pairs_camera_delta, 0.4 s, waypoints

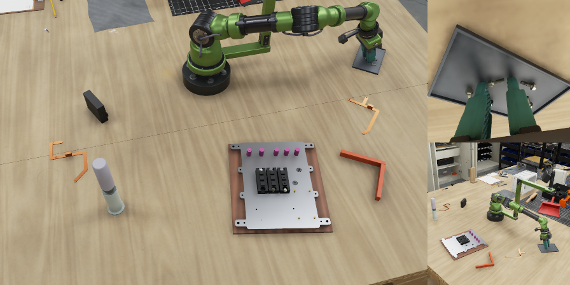R 572 -319 1521, 32 49 81, -29 -76 58, 22. Camera 1033, 0 -61 -79

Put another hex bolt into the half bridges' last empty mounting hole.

position x=+0 y=+0 z=+1 grip=-11
